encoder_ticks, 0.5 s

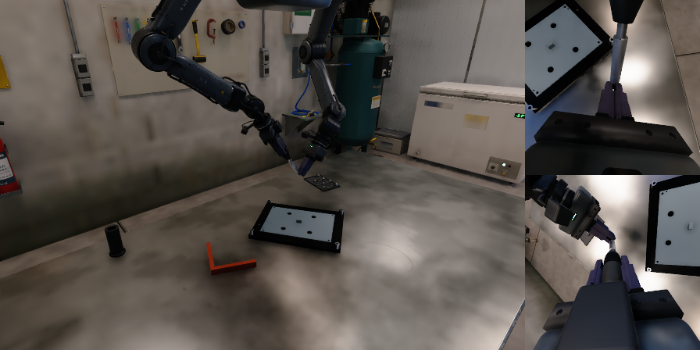R joints -18 40 -80 105 15 -28 28, 13 -20 228, 14 55 -83, 66 -67 -33, 32. L joints -34 6 -8 76 -45 -32 109, 38 68 117, -12 -58 -80, -95 30 -8, 5. Torso joints 774. Base. Camera 814 -782 608, -70 58 -40, 64 77 -1
1843,2502,1139,3247,2215,1734,2368,32,1658,2114,1961,2908,1536,1680,3285,5,774,0,0,2048

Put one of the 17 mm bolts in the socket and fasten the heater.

1775,2486,1231,3248,2170,1736,2669,22,1658,2101,1978,2911,1522,1648,3338,0,774,0,0,2048
